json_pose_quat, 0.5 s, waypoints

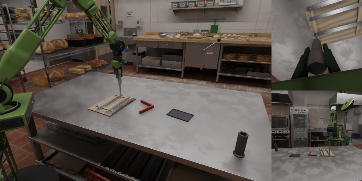R 800 159 168, 0 0 -100, -81 -58 0, 34. Base. Camera 444 -1136 601, 33 87 -38, 93 -36 -3
{"arm": {"position": [0.800, 0.159, 0.168], "rotation": [0.001, 0.890, -0.456, 0.001], "gripper": 0.034}, "base": [0.000, 0.000, 0.000]}

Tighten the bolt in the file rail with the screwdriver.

{"arm": {"position": [0.799, 0.159, 0.171], "rotation": [0.001, 0.899, -0.438, 0.002], "gripper": 0.010}}
